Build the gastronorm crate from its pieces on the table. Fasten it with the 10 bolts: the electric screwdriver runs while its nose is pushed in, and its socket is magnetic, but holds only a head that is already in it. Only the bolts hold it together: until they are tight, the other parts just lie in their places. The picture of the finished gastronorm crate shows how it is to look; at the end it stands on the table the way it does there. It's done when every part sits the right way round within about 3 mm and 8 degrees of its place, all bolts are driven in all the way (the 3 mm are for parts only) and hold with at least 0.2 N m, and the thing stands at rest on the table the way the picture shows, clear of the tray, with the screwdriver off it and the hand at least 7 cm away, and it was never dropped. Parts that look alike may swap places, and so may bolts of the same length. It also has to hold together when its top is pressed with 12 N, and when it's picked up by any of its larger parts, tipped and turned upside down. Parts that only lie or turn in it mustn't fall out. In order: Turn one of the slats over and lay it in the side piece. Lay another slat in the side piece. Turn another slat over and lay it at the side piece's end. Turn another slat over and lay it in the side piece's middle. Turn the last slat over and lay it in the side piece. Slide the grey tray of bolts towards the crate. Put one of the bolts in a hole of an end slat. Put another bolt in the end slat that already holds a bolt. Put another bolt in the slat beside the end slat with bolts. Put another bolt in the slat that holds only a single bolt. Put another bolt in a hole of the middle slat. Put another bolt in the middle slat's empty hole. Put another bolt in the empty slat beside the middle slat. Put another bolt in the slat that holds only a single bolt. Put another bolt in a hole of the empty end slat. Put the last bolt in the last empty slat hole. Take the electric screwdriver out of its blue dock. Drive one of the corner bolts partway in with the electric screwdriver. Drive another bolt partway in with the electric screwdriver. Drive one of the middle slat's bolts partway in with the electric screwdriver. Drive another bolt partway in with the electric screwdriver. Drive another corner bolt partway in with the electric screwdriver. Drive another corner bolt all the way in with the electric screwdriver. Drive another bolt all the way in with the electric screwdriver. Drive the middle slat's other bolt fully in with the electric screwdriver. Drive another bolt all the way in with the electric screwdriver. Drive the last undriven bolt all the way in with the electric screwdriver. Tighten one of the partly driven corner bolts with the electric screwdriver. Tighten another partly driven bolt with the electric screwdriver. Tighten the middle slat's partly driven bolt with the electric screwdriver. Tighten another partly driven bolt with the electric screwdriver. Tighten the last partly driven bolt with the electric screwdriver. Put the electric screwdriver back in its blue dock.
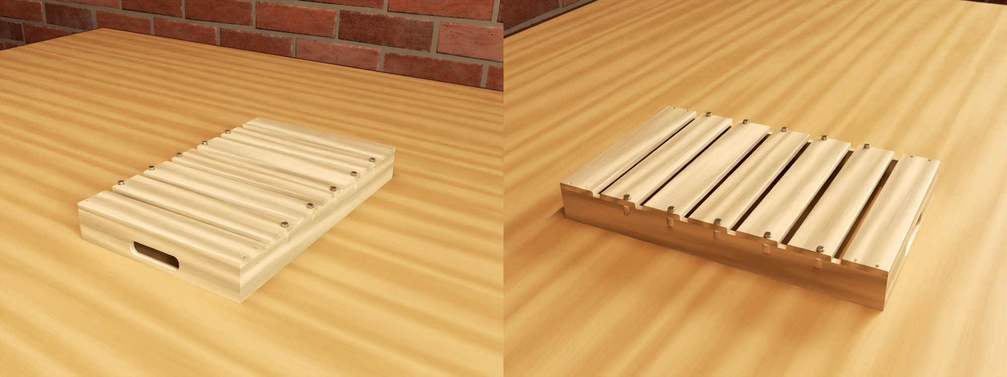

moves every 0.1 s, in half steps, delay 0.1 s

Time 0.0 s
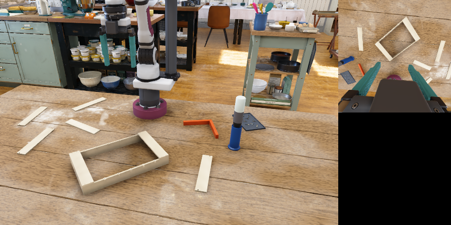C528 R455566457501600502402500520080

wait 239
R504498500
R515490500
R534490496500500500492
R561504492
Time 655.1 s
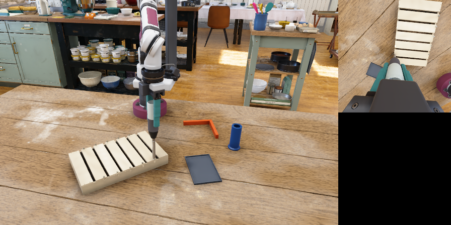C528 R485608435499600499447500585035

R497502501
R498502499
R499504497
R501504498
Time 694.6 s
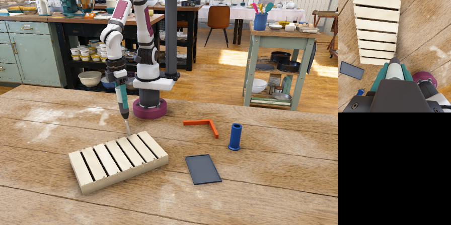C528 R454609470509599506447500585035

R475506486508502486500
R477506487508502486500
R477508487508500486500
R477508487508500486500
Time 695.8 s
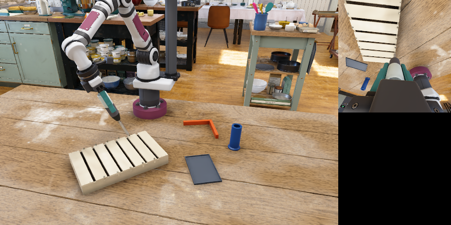C528 R445608465531593519447501585035

R514482508477500542500
R514494508481500531500
R509502506490500515500
R503506503
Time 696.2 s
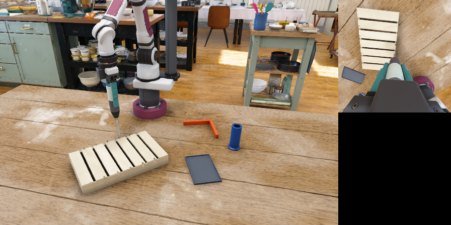C528 R448606466501600502447499585035

R500504500500500500500
hold
R502498501
hold
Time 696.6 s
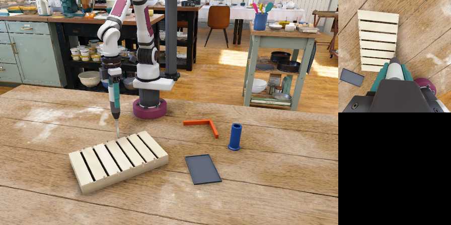C528 R448607467499600500447499585035

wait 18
R498500499
R498502499
R498504499
R498504499
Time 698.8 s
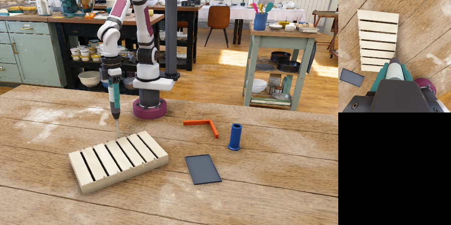C528 R448607467499600500447499585035

R500504500
hold
hold
R498500499
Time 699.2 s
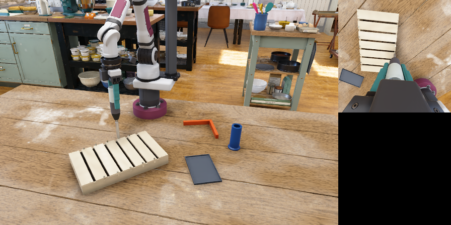C528 R448608467499600500447499585035

hold
R499502497
hold
R501502498
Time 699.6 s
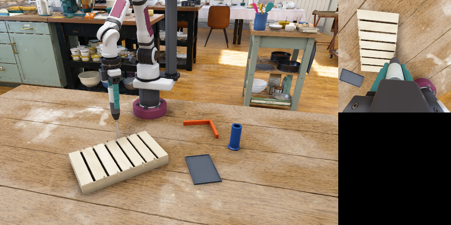C528 R448608466500600501447499585035

R501504498
R500506500
R500508500
R499508502
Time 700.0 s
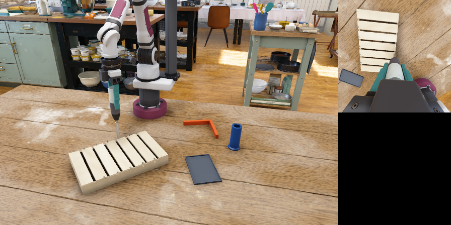C528 R448608466500600501447499585035

R500508500
hold
R500504500
hold
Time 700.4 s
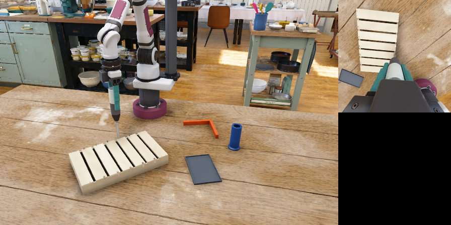C528 R448609466500600501447499585035

hold
hold
hold
hold
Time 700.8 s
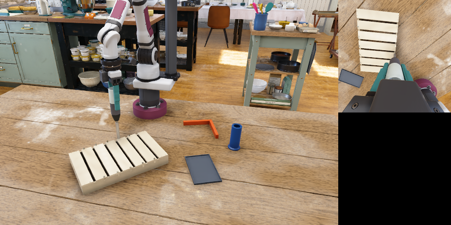C528 R448609466500600501447499585035

hold
hold
R500506500
R500508500
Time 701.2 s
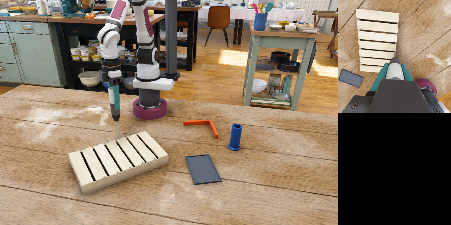C528 R448609466500600501447499585035

hold
R498506499
hold
hold
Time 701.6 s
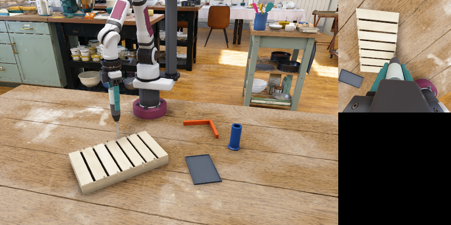C528 R448610466500600501447499585035

hold
hold
hold
R500506500
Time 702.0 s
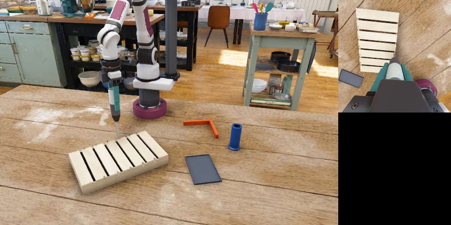C528 R448610466500600501447499585035

hold
hold
hold
hold
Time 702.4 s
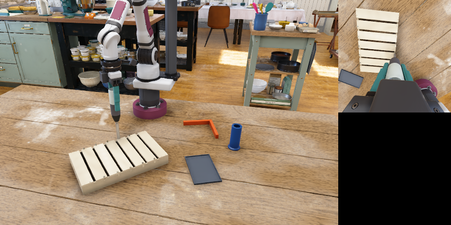C528 R448610466500600501447499585035

hold
hold
hold
hold
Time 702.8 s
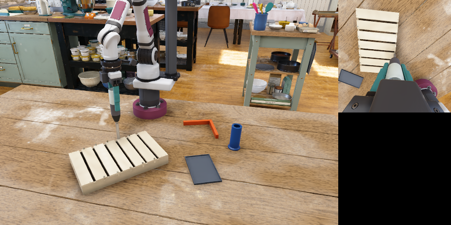C528 R448610466500600501447499585035

R500506500
hold
hold
hold
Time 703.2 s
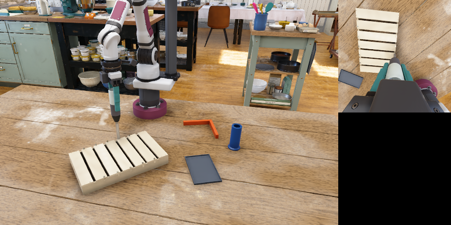C528 R448610466500600501447499585035

hold
R500506500
hold
hold
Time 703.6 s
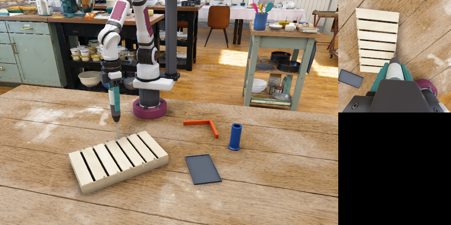C528 R448610466499600501447499585035

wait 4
R498500499
R498494499
hold
R499500502
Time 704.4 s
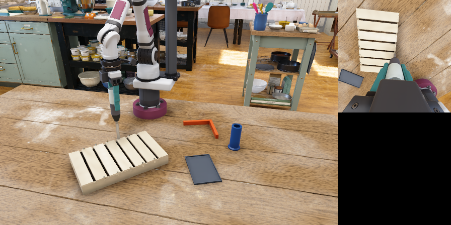C528 R448609466500600501447499585035

hold
hold
hold
hold
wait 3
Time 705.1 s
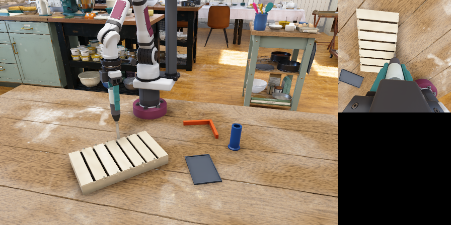C528 R448609467500600500447500585035

hold
R498500499501500498500
R491500494503500497500
R486500492506500491500
R480502490506500490500
R477502487507500488500
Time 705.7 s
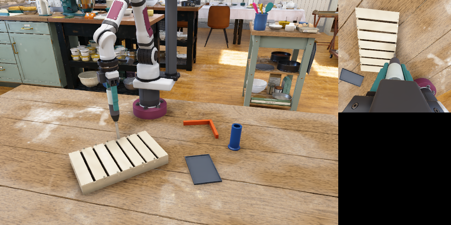C528 R446609466504600503447500585035

R475504486510500487500
R474506483508502486500
R476506484508502486500
R476508484508500486500
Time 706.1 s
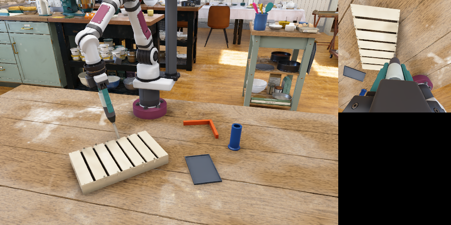C528 R442609463517598511447500585035

R476508484508500486500
R477508487505500487500
R479508487505502487500
R481506488504502489500
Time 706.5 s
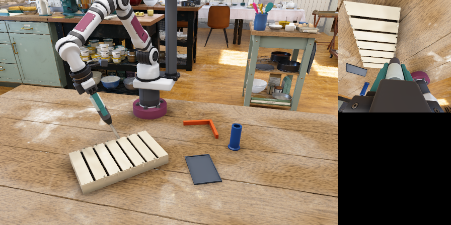C528 R438610461530593519447500585035

R487500490504500491500
R493492495
R500480500496500505500
R505474504492502516500
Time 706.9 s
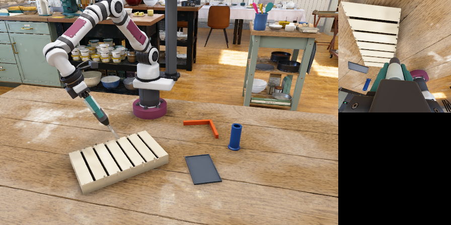C528 R435610459536591522447501585035

R511470504485500528500
R513472505480500535500
R510480506477500536500
R510488506479500532500
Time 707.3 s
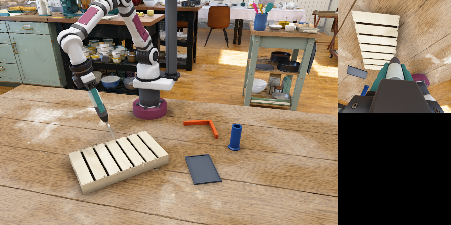C528 R437606460519597512447500585035

R510496506486500525500
R509502504492500514500
R504506501
R502506501
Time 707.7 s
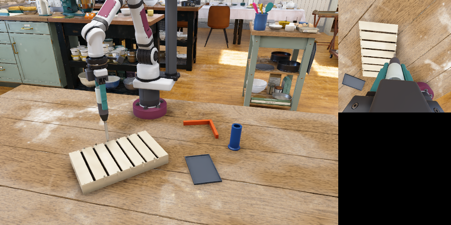C528 R438606461500600501448499585035

R500502500
hold
hold
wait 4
R500498500499500502500
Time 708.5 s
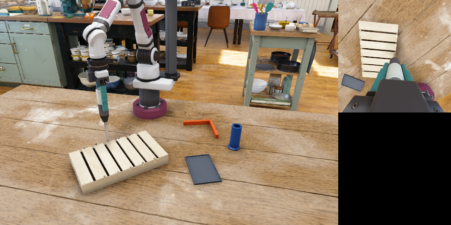C528 R438607461500600501448500585035

hold
hold
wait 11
R499500502
R497502501
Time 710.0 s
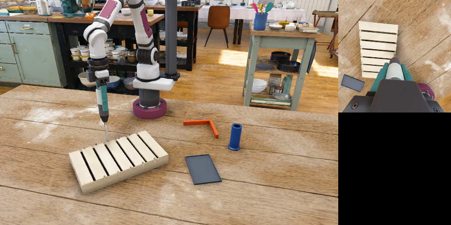C528 R438607461499600500448499585035

R497504501
R499504502
R499504502
R502504501
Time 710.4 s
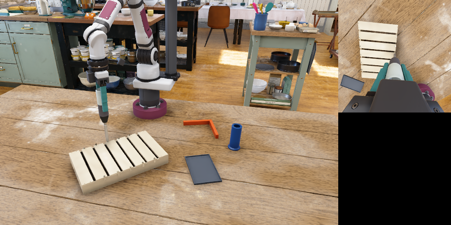C528 R438608461499600500448500585035

hold
R499502502
R497502501
R498502499
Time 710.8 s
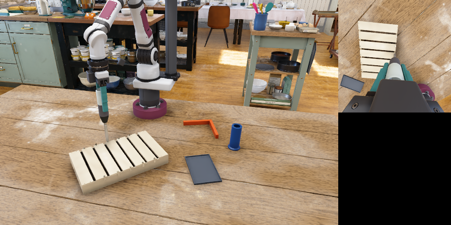C528 R438608461499600500448500585035

R501502498
hold
hold
R500506500
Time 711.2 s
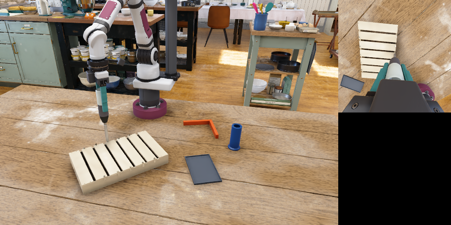C528 R438608461499600500448499585035

R500508500
R500508500
R500508500
hold
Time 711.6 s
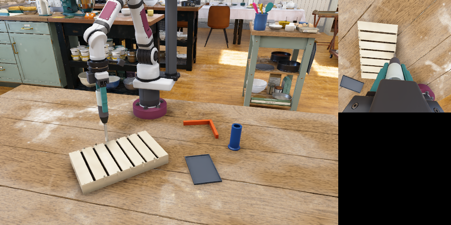C528 R438608461499600500448499585035

hold
hold
hold
hold
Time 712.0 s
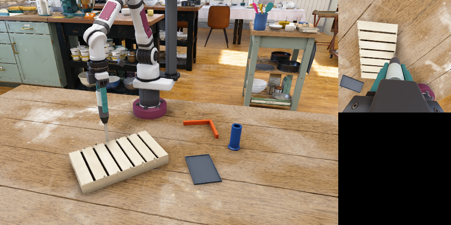C528 R438609461499600501448499585035

hold
hold
hold
hold
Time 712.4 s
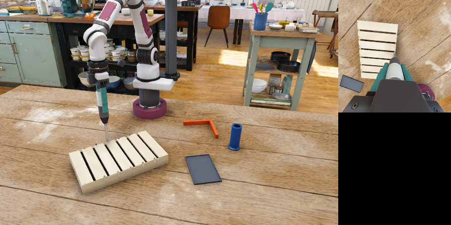C528 R438609461500600501448499585035

R498500499
R498494499
R498494499
R499496497
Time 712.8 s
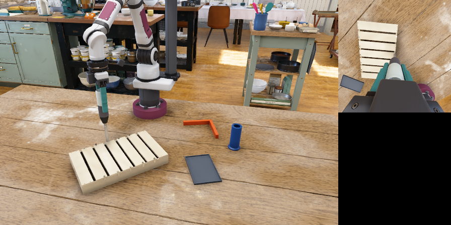C528 R438608461500600500448499585035

R500496496
R503496497
hold
R503496503
